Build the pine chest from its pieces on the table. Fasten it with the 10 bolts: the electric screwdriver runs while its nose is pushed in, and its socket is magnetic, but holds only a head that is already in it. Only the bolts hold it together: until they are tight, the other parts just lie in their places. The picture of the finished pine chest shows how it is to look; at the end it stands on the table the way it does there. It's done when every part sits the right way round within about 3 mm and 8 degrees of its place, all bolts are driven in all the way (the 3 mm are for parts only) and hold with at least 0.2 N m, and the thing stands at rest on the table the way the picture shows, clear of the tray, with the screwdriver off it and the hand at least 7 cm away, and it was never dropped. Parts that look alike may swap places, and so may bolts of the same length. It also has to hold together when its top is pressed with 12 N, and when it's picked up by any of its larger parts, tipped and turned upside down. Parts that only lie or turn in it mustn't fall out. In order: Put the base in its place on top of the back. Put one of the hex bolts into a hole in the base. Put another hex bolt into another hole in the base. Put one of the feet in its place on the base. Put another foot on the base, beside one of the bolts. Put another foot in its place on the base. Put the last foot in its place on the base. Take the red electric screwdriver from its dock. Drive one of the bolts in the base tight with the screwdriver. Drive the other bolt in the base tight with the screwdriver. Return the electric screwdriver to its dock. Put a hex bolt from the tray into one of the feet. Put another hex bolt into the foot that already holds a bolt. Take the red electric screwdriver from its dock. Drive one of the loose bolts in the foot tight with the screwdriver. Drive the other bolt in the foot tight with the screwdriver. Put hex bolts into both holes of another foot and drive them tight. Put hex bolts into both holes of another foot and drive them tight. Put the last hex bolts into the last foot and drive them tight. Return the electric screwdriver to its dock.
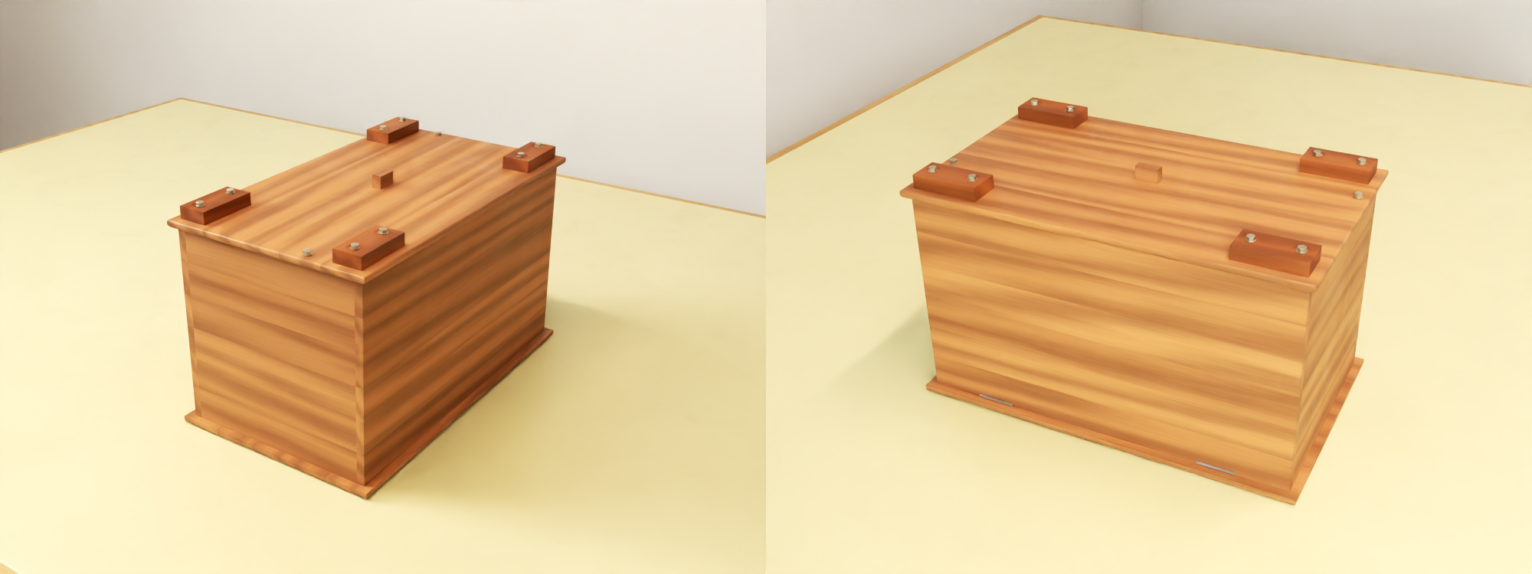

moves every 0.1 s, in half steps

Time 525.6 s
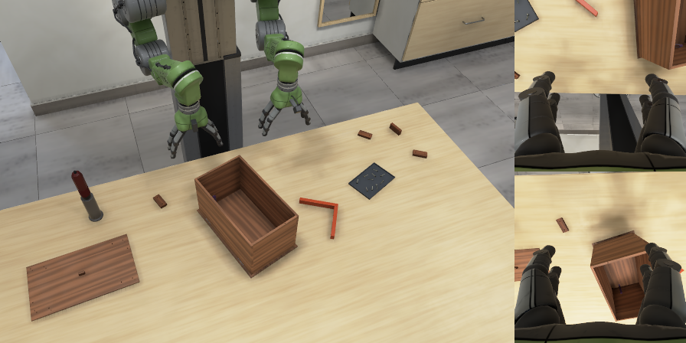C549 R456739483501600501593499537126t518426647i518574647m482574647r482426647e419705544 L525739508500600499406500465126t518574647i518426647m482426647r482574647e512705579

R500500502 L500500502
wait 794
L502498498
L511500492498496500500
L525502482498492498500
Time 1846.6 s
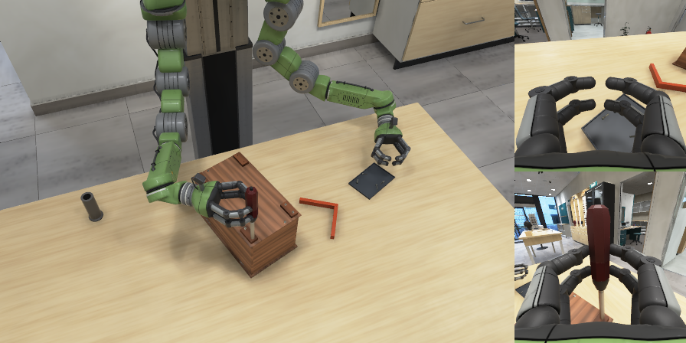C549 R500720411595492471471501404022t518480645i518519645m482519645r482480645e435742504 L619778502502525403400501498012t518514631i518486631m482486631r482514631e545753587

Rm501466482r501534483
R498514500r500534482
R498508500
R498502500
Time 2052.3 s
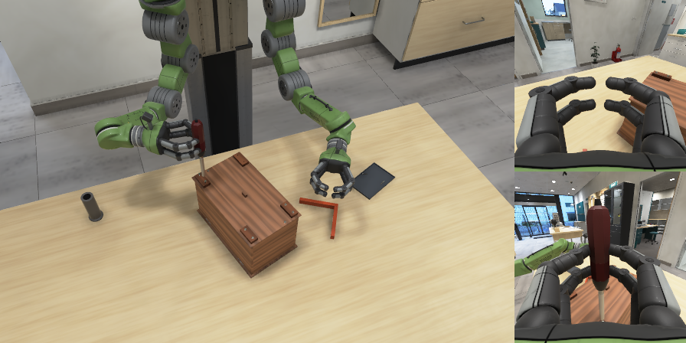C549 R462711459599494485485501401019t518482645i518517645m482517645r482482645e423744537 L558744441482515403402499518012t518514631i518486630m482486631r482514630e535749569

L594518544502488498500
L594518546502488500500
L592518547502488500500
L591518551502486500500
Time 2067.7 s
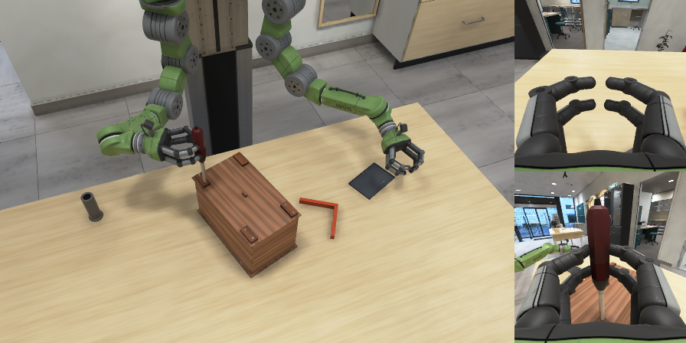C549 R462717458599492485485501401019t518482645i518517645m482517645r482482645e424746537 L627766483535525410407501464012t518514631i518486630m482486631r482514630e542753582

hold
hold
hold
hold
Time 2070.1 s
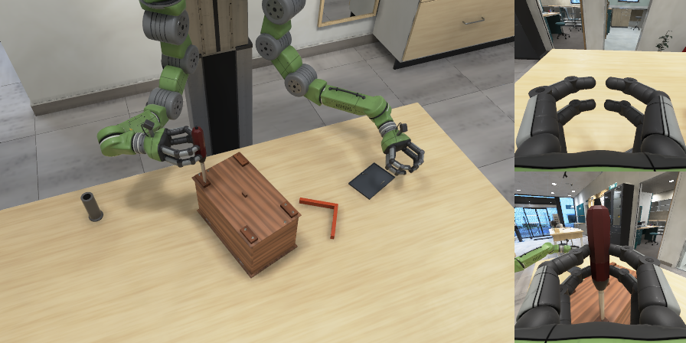C549 R462717458599492485485501401019t519482645i518517645m482517645r482482645e424746538 L627766483535525410407501464012t518514631i518486630m482486631r482514630e542753582

R498506502
hold
R500506502500500500500
hold
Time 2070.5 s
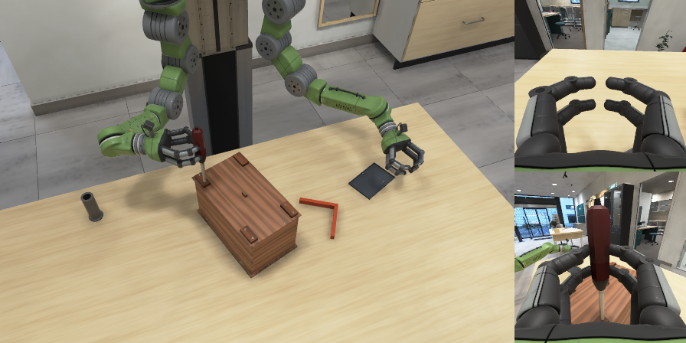C549 R462718458598492485485501401019t519482645i518517645m482517645r482482645e424747538 L627766483535525410407501464012t518514631i518486630m482486631r482514630e542753582

hold
R500504500
hold
R500506502
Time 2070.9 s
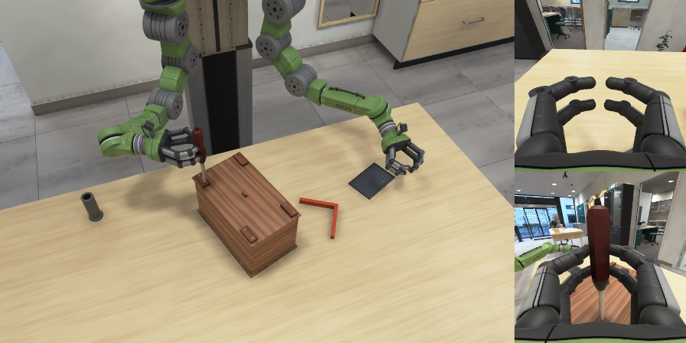C549 R462718458598492485485501401019t519482645i518517645m482517645r482482645e424747538 L627766483535525410407501464012t518514631i518486630m482486631r482514630e542753582

hold
hold
Rt500523489
hold
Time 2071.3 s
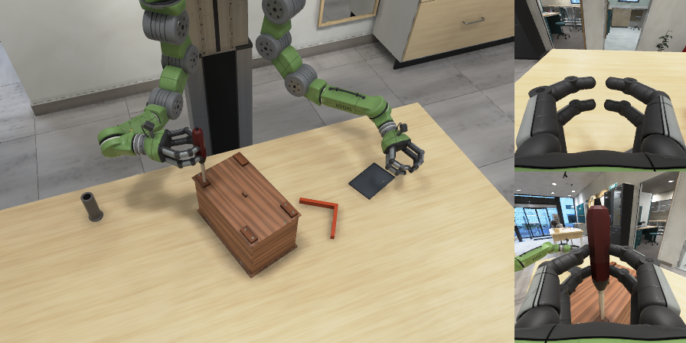C549 R462718458598492485485501401019t519482645i518517645m482517645r482482645e424747538 L627766483535525410407501464012t518514631i518486630m482486631r482514630e542753582

Rm500466481
hold
Re499520494
Le502500500
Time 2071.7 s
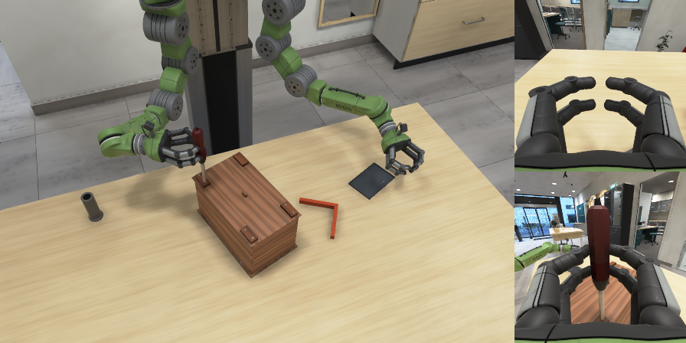C549 R462718458599492485485501401019t519482645i518517645m482517645r482482645e424748537 L628766483535525410407501464012t518514631i518486630m482486631r482514630e542754582

R498504500e498510498
Le502490500
hold
hold
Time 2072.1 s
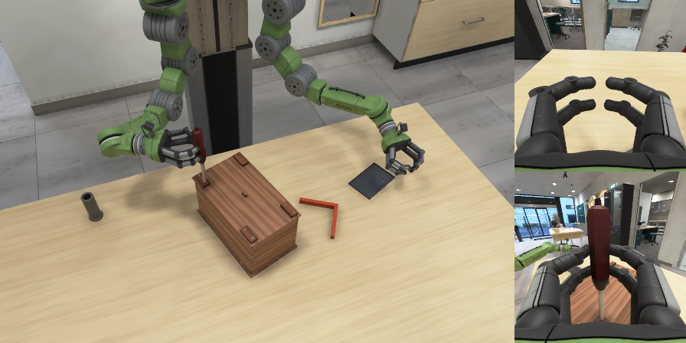C549 R462718458598492485485501401019t519482645i518517645m482517645r482482645e424748537 L627765483535525410407501464012t518514631i518486630m482486631r482514630e542753582

hold
hold
hold
hold
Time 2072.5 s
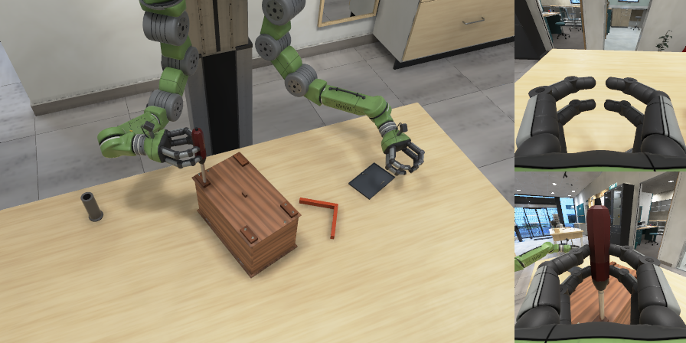C549 R462718458598492485485501401019t519482645i518517645m482517645r482482645e424748537 L627766483535525410407501464012t518514631i518486630m482486631r482514630e542753582

hold
hold
hold
hold
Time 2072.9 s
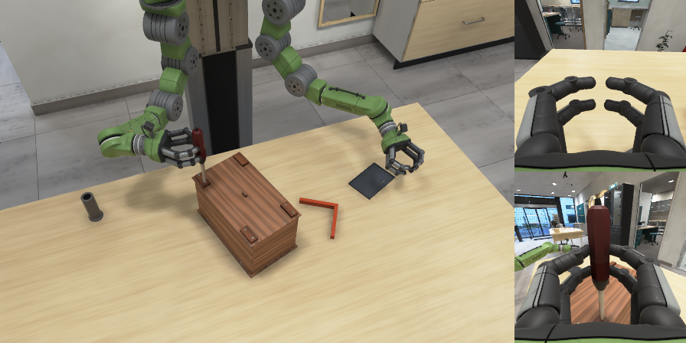C549 R462718458598492485485501401019t519482645i518517645m482517645r482482645e424748537 L627766483535525410407501464012t518514631i518486630m482486631r482514630e542753582

hold
hold
Ri500466481
hold
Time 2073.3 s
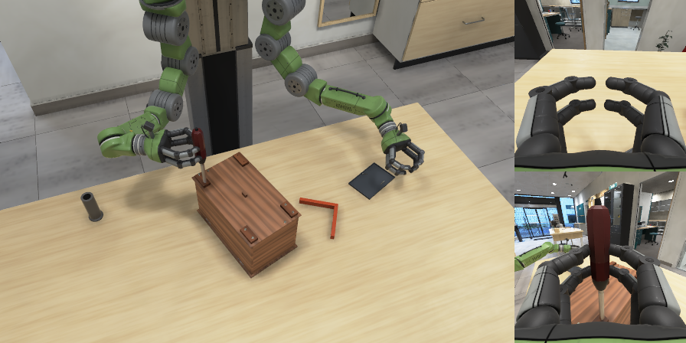C549 R462718458598492485485501401019t519482645i518517645m482517645r482482645e424748537 L627766483535525410407501464012t518514631i518486630m482486631r482514630e542753582

hold
hold
hold
hold
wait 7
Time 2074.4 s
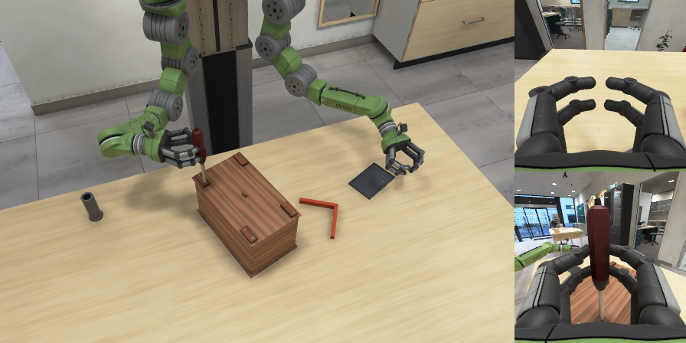C549 R462718458598492485485501401019t519482645i518517645m482517645r482482645e424748537 L627766483535525410407501464012t518514631i518486630m482486631r482514630e542753582

hold
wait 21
R500504502
R500506502
hold
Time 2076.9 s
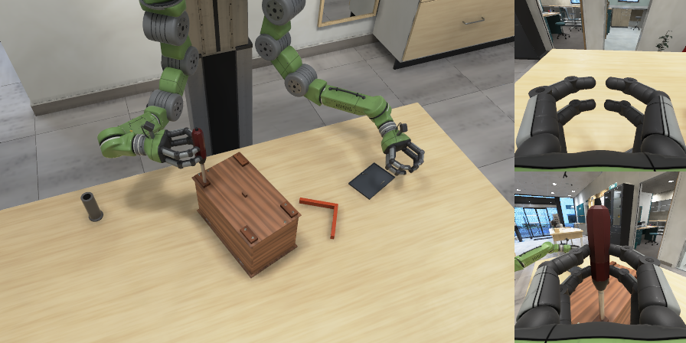C549 R462718458598492485485501401019t519482645i518517645m482517645r482482645e424748537 L627766483535525410407501464012t518514631i518486630m482486631r482514630e542753582

R500506502
hold
R498506502
R498508500
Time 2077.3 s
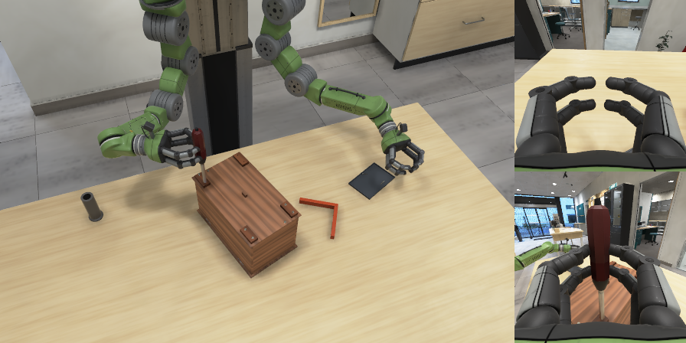C549 R462719458598492485485501401019t519482645i518517645m482517645r482482645e424748537 L627766483535525410407501464012t518514631i518486630m482486631r482514630e542753582

hold
hold
R500506502
hold
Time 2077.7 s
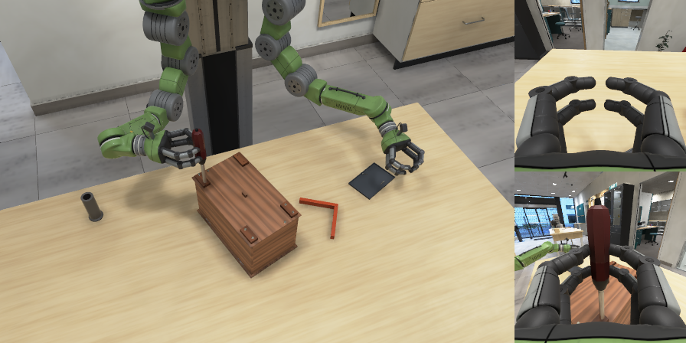C549 R462719458598492485485501401019t519482645i518517645m482517645r482482645e424748537 L627766483535525410407501464012t518514631i518486630m482486631r482514630e542753582

R500508502r501534482
Ri501466481m501466481r501534482
Ri501466481m501466481r501534482
Ri501466481m501466481r501534482
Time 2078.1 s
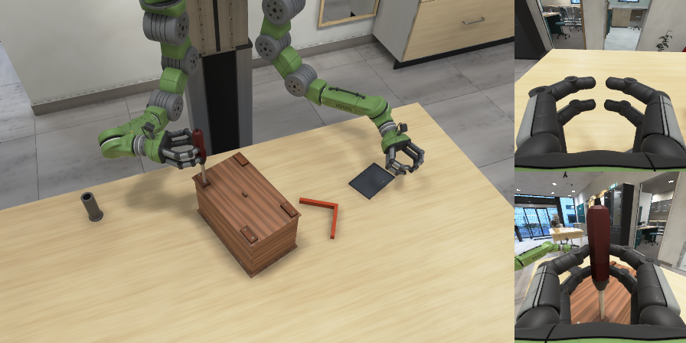C549 R462719458598492485485501401019t519482645i518517645m482517645r482482645e424749538 L627766483535525410407501464012t518514631i518486630m482486631r482514630e542753582

R498508500i501466481m501466481r501534482
Ri501466481m501466481r501534482
Ri501466481m501466481r501534482
Ri501466481m501466481r501534482
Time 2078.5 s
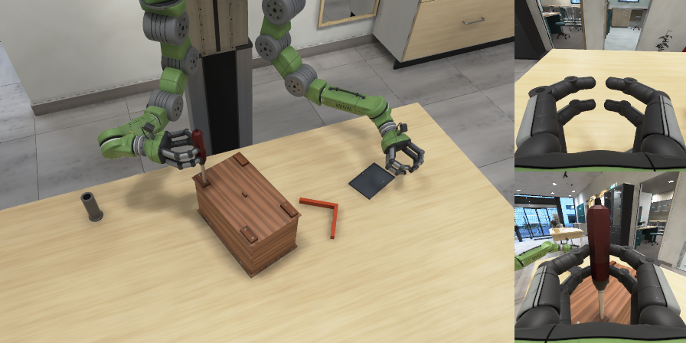C549 R462719458598492485485501401019t519482645i518517645m482517645r482482645e424749537 L627766483535525410407501464012t518514631i518486630m482486631r482514630e542753582

R500508502i501466481m501466481r501534482
Ri501466481m501466481r501534482
Ri501466481m501466481r501534482
Ri501466481m501466481r501534482
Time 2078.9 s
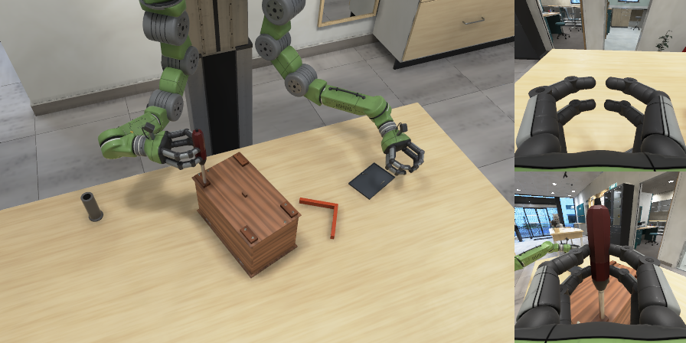C549 R462720458598492485485501401019t519482645i518517645m482517645r482482645e424749538 L627766483535525410407501464012t518514631i518486630m482486631r482514630e542753582

Ri501466481m501466481r501534482
R500508500i501466481m501466481r501534482
Ri501466481m501466481r501534482
Ri501466481m501466481r501534482
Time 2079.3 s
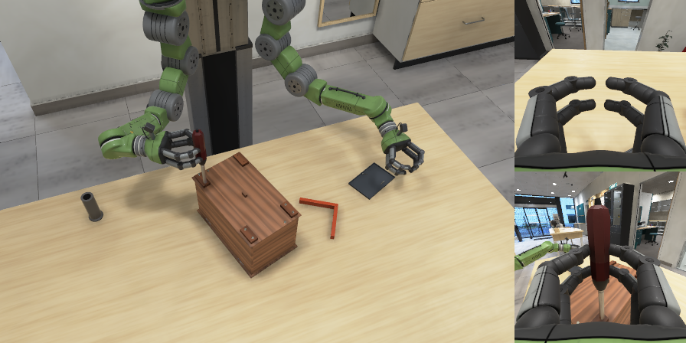C549 R462720458598492485485501401019t519482645i518517645m482517645r482482645e424749538 L627766483535525410407501464012t518514631i518486630m482486631r482514630e542753582

R498508502i501466481m501466481r501534482
Ri501466481m501466481r501534482
Ri501466481m501466481r501534482
Ri501466481m501466481r501534482
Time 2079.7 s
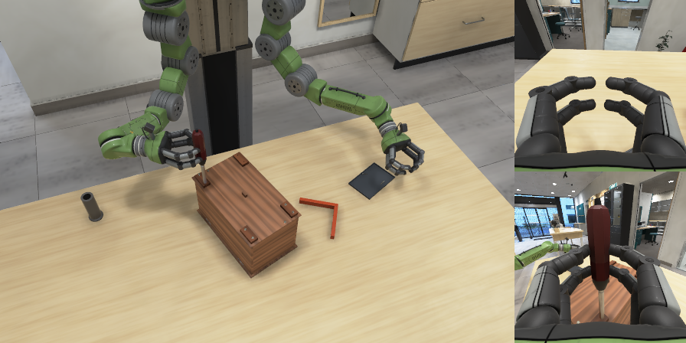C549 R462720458598492485485501401019t519482645i518517645m482517645r482482645e424749538 L627766483535525410407501464012t518514631i518486630m482486631r482514630e542753582

R500508500i501466481m501466481r501534482
Ri501466481m501466481r501534482
Ri501466481m501466481r501534482
R498508502i501466481m501466481r501534482
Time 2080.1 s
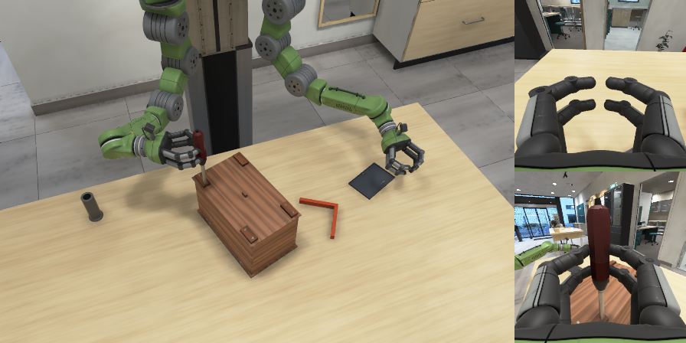C549 R462720458598492485485501401019t519482645i518517645m482517645r482482645e424749538 L627766483535525410407501464012t518514631i518486630m482486631r482514630e542753582

Ri501466481m501466481r501534482
Rt499522490i501465480m501465481r501534483
R498510500t499520491i501462477m501463478r501532484
Ri501464479m501464479r501533483
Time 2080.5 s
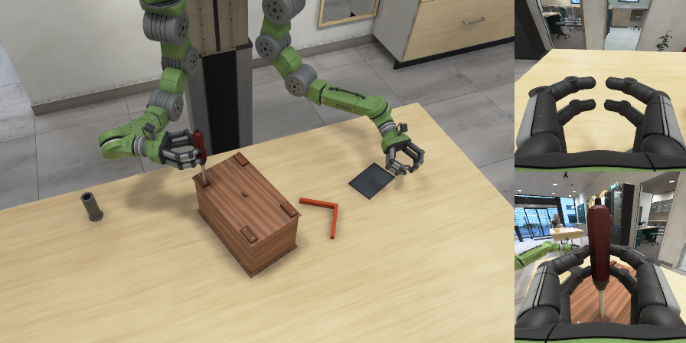C549 R462720458599491485485501401019t518482645i518517646m482518646r482482645e424749538 L628766483535525410407501464012t518514631i518486630m482486631r482514630e542753582

R498508500t500522490i501465480m501465480r501534483
Ri501466481m501466481r501534482
Ri501466481m501466481r501534482
Ri501466481m501466481r501534482
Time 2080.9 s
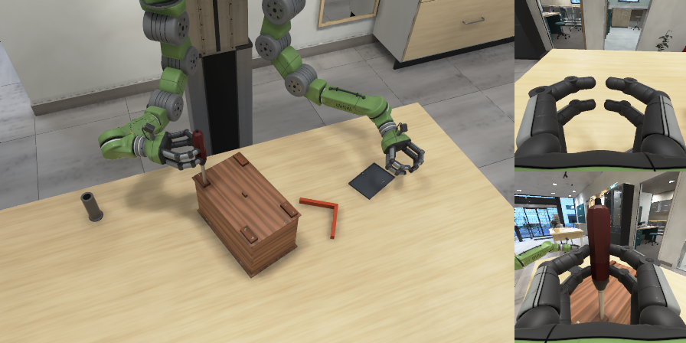C549 R462720458598491485485501401019t518482645i518517645m482517645r482482645e424749538 L628766483535525410407501464012t518514631i518486630m482486631r482514630e542753582

Ri501466481m501466481r501534482
Ri501466481m501466481r501534482
Ri501466481m501466481r501534482e499530494
Ri501466481m501466481r501534482 Le502500500
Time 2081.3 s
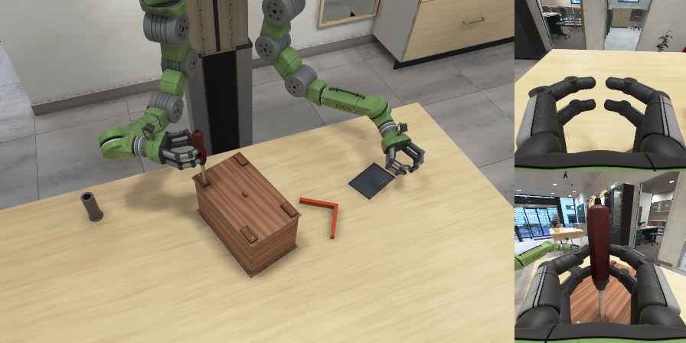C549 R462720458598491485485501401019t519482645i518517645m482517645r482482645e424750537 L628766483535525410407501464012t518514631i518486630m482486631r482514630e542754582

Ri501466481m501466481r501534482e498516498
Ri501466481m501466481r501534482 Le502488500
hold
R500502502
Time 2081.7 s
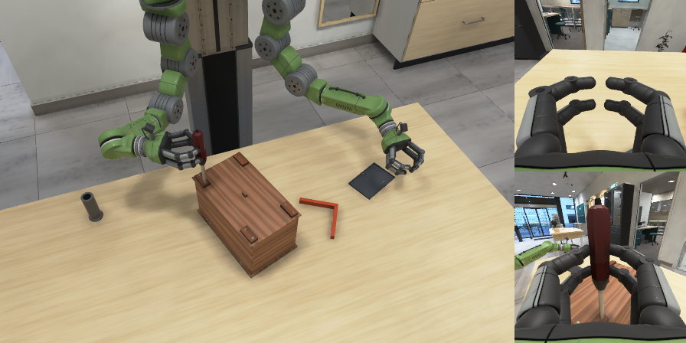C549 R462720458598491485485501401019t519482645i518517645m482517645r482482645e424751537 L627766483535525410407501464012t518514631i518486630m482486631r482514630e542753582

R500498502
R498492500
R498490500
R498488502
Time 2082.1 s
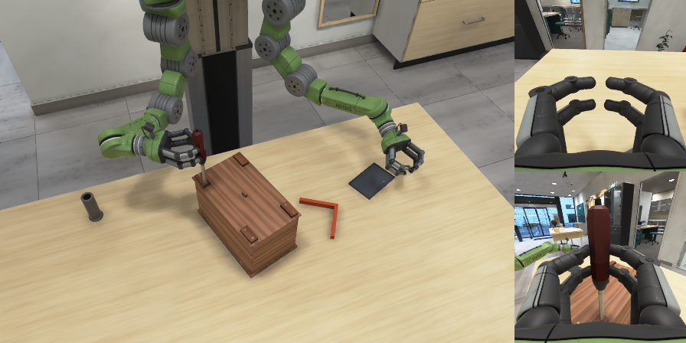C549 R462719458599492485485501401019t518482645i518517645m482517645r482482645e423751536 L627766483535525410407501464012t518514631i518486630m482486631r482514630e542753582

R499484504
R499480504
R499484504 L499498504
hold
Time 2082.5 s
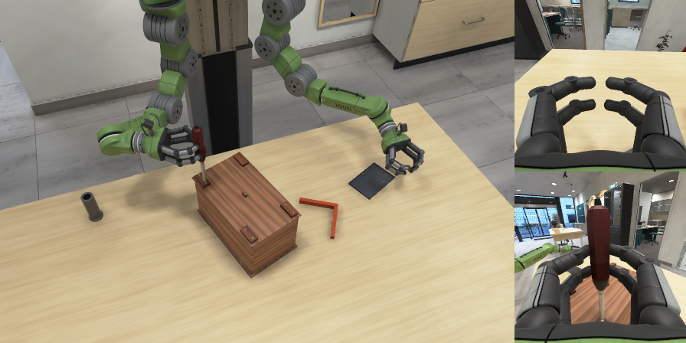C549 R462716458599492485485501401019t518482645i518517645m482517645r482482645e423750536 L627766483535525410407501464012t518514631i518486630m482486631r482514630e542753582

R498494502
hold
R500498502
Re499514496
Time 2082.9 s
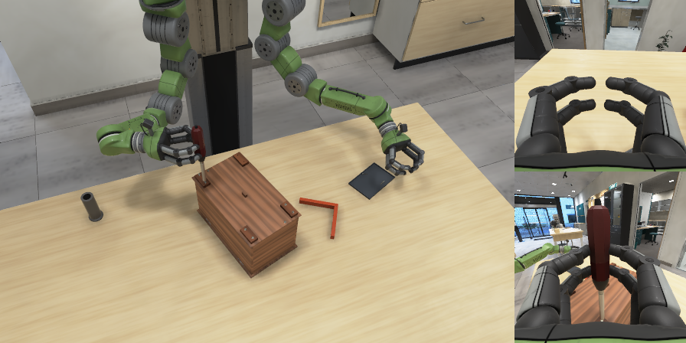C549 R462716458599492485485501401019t518482645i518517645m482517645r482482645e423750536 L627766483535525410407501464012t518514631i518486630m482486631r482514630e542753582

Le502500498
Re499506496
hold
hold
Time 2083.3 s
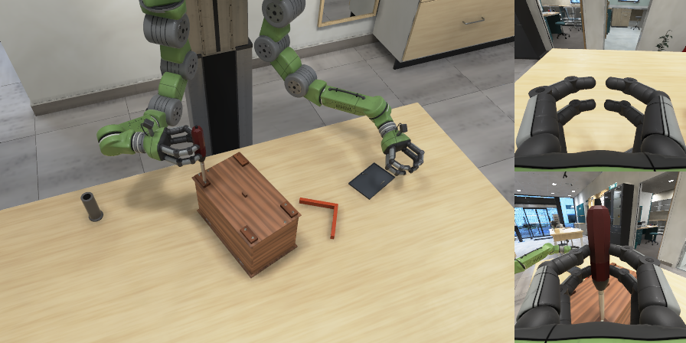C549 R462716458599492485485501401019t518482645i518517645m482517645r482482645e423752535 L627766483535525410407501464012t518514631i518486630m482486631r482514630e542754582

hold
hold
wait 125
R497492504
R495486507
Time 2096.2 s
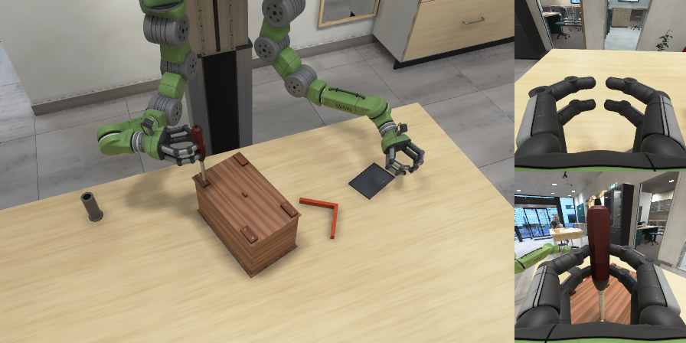C549 R462715458599492485485501401019t518482645i518517645m482517645r482482645e423752535 L627766483535525410407501464012t518514631i518486630m482486631r482514630e542754582

R490480514
R485478520500498500500
R482480525
R479486527500496500500
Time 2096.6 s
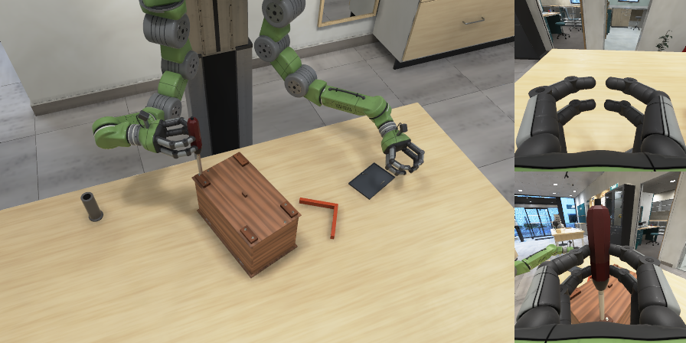C549 R459712462599492486486501401019t518482645i518517645m482517645r482482645e422751536 L627766483535525410407501464012t518514631i518486630m482486631r482514630e542754582

R484494522
R490502514
R495504507
hold
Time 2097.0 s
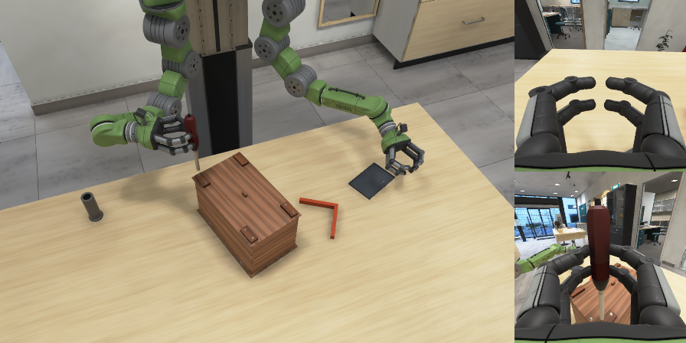C549 R457712465599492487487501401019t518482645i518517645m482517645r482482645e422751537 L627766483535525410407501464012t518514631i518486630m482486631r482514630e542754582

hold
hold
R499498504
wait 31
R500500502
R500504502
R500508502
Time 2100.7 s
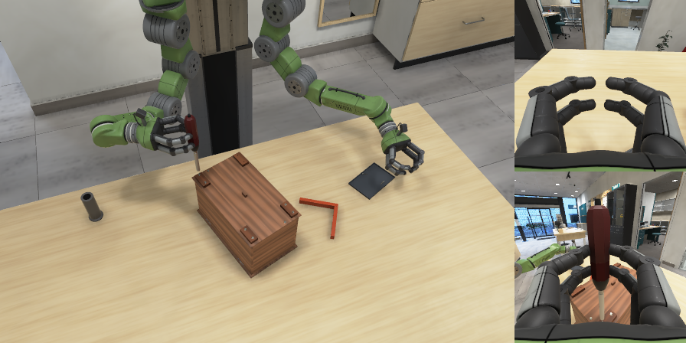C549 R457712465599492487487501401019t518482645i518517645m482517645r482482645e422751537 L627766483535525410407501464012t518514631i518486630m482486631r482514630e542754582

R500510502
R500512502
R500512502
R500510502
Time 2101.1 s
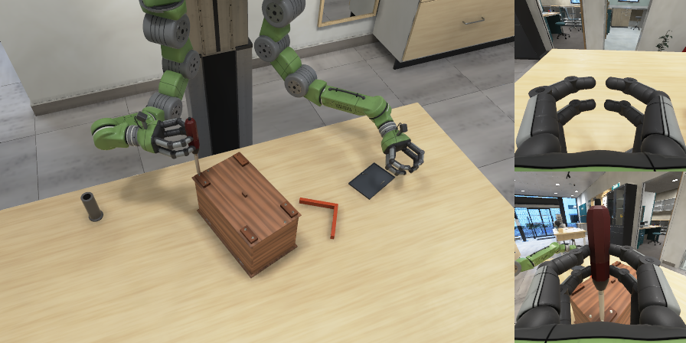C549 R457715465599492487487502401019t518482645i518517645m482517645r482482645e422752538 L627766483535525410407501464012t518514631i518486630m482486631r482514630e542754582

hold
hold
hold
hold
Re499510496
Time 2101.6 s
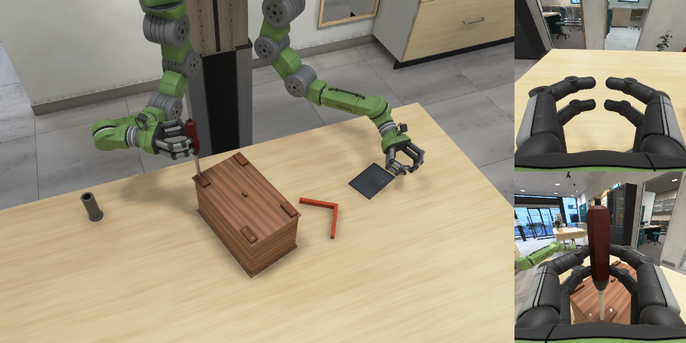C549 R457716464599492487487501401019t518482645i518517645m482517645r482482645e422752538 L627766483535525410407501464012t518514631i518486630m482486631r482514630e542754582

hold
hold
hold
hold
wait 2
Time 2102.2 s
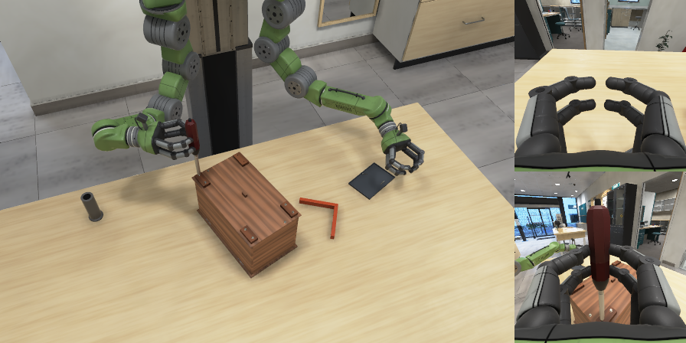C549 R457716464599492487487501401019t518482645i518517645m482517645r482482645e422754538 L627766483535525410407501464012t518514631i518486630m482486631r482514630e542755582

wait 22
R499500504
R499502504
hold
R500502502
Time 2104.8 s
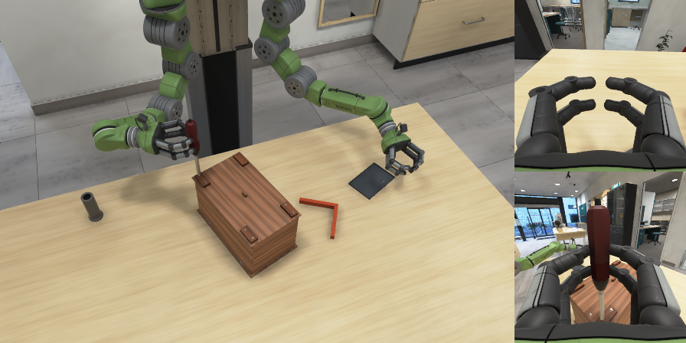C549 R457717465599492487487501401019t518482645i518517645m482517645r482482645e422754538 L627766483535525410407501464012t518514631i518486630m482486631r482514630e542755582

hold
hold
hold
R499498504
hold
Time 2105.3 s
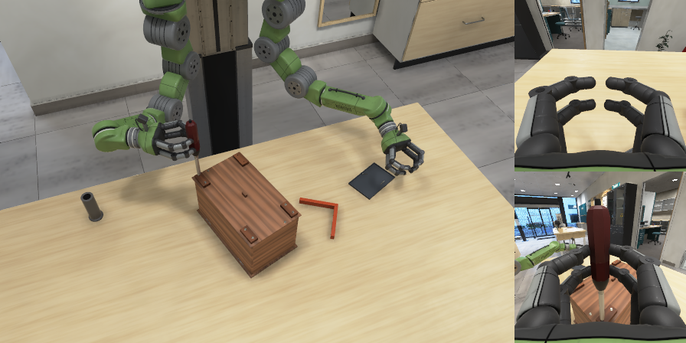C549 R457717465599492487487501401019t518482645i518517645m482517645r482482645e422754538 L627766483535525410407501464012t518514631i518486630m482486631r482514630e542755582

hold
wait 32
R500500502
R500504502
R500510502
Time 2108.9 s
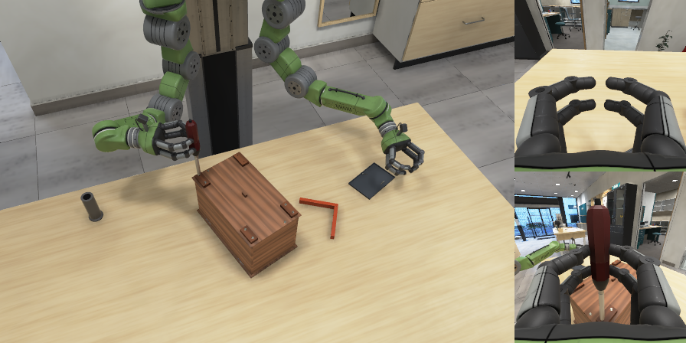C549 R457717465599492487487501401019t518482645i518517645m482517645r482482645e422754539 L627766483535525410407501464012t518514631i518486630m482486631r482514630e542755582

hold
R498508502t500523489
R498508500
hold
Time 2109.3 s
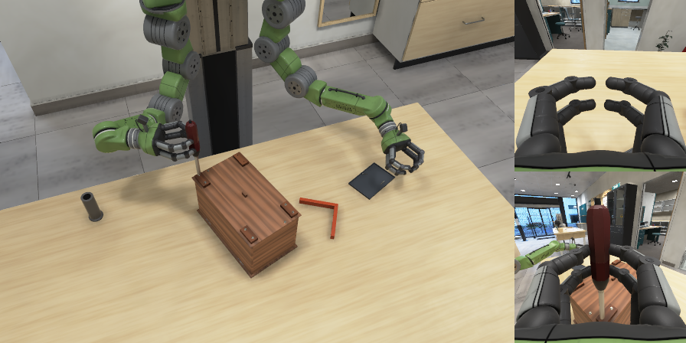C549 R457718465599492487487501401019t518482645i518517645m482517645r482482645e422754539 L627766483535525410407501464012t518514631i518486630m482486631r482514630e542755582

hold
R500508502
hold
hold
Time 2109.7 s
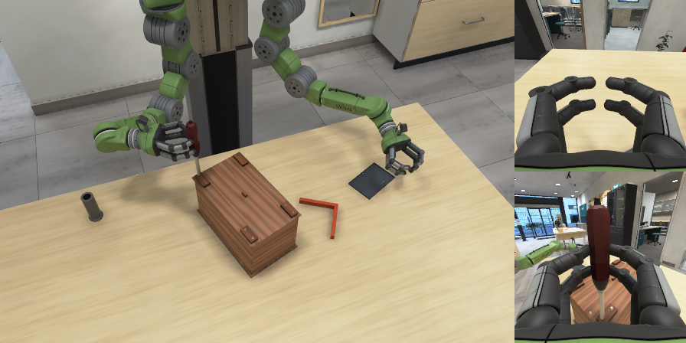C549 R457719465599492487487501401019t518482645i518517645m482517645r482482645e423754539 L627766483535525410407501464012t518514631i518486630m482486631r482514630e542755582

hold
R498508500
hold
hold
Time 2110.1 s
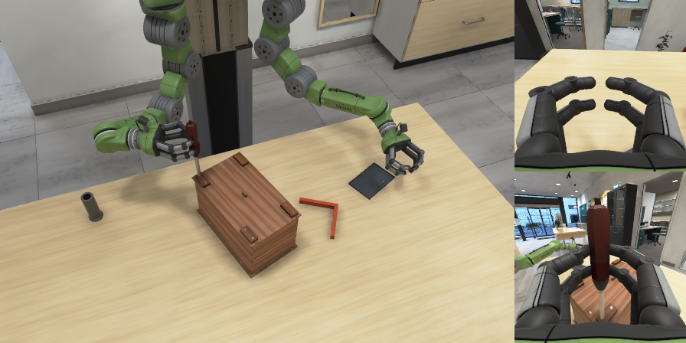C549 R457719465599492487487501401019t518482645i518517645m482517645r482482645e422754539 L627766483535525410407501464012t518514631i518486630m482486631r482514630e542755582

R500508500
hold
hold
hold
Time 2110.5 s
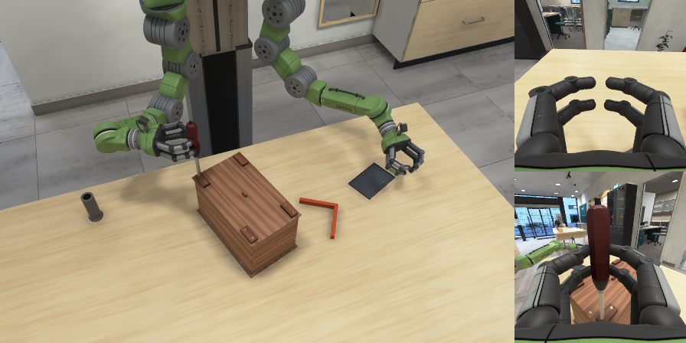C549 R457719465599492487487501401019t518482645i518517645m482517645r482482645e423754539 L628766483535525410407501464012t518514631i518486630m482486631r482514630e542755582

R498508502
hold
hold
R500508500
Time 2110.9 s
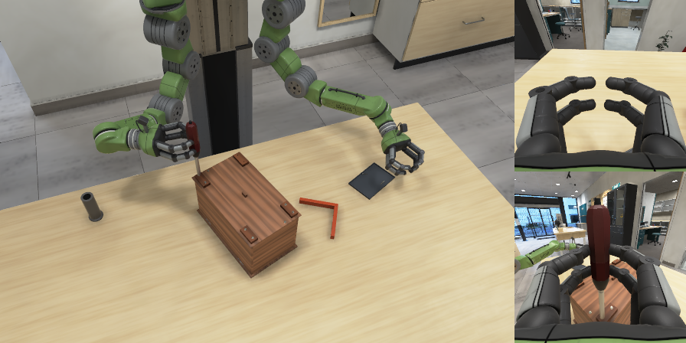C549 R457719465599492487487501401019t518482645i518517645m482517645r482482645e423754539 L628766483535525410407501464012t518514631i518486630m482486631r482514630e542755582

hold
hold
hold
R498508502
